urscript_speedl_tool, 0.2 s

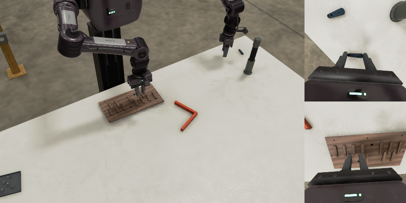R -59 1079 1052, -1 100 2, -88 0 -48, 21. L 421 1102 1405, -2 100 -2, -9 -2 -100, 50. Base. Camera 1148, 0 74 68, 100 0 0

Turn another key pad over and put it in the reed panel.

speedl(in_tool([-0.002, 0.000, -0.001, 0.00, 0.00, 0.00]), a=5) # right
rq_move(206) # right
speedl(in_tool([-0.139, 0.127, -0.084, -0.37, -0.40, 0.83]), a=5) # left
rq_move(162) # left
set_base([0.000, 0.000, 0.00])
